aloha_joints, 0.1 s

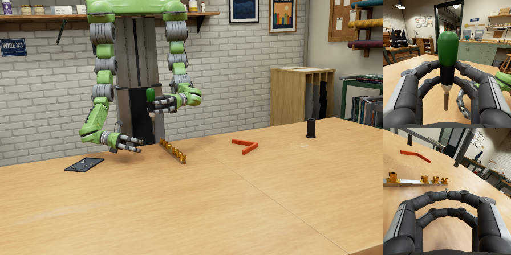R joints 22 -2 31 40 109 -86 -18, 586 -149 824, 59 78 -19, 77 -48 42, 0, tips 18 -7 130, 18 7 129, -18 5 130, -18 -6 130. L joints -10 -6 43 54 105 -61 17, 612 -97 995, 47 -88 -1, -88 -47 -1, 22, tips 18 19 145, 18 -19 145, -18 -19 145, -18 19 146. Torso joints 722. Base. Camera 1921 -415 1242, -91 34 -25, 36 93 -5
[-0.174, -0.106, 0.752, 0.942, 1.832, -1.059, 0.303, 0.17, 0.018, 0.019, 0.145, 0.018, -0.019, 0.145, -0.018, -0.019, 0.145, -0.018, 0.019, 0.146, 0.390, -0.026, 0.546, 0.702, 1.908, -1.506, -0.310, 0.00, 0.018, -0.007, 0.130, 0.018, 0.007, 0.129, -0.018, 0.005, 0.130, -0.018, -0.006, 0.130, 0.722, 0.000, 0.000, 0.000]

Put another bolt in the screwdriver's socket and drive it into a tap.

[-0.174, -0.107, 0.753, 0.943, 1.832, -1.059, 0.303, 0.06, 0.019, -0.010, 0.131, 0.018, 0.025, 0.116, -0.018, 0.026, 0.115, -0.018, -0.024, 0.119, 0.371, 0.007, 0.506, 0.647, 2.006, -1.495, -0.253, 0.00, 0.018, -0.003, 0.127, 0.018, 0.002, 0.127, -0.018, -0.003, 0.125, -0.018, 0.003, 0.125, 0.723, 0.000, 0.000, 0.000]
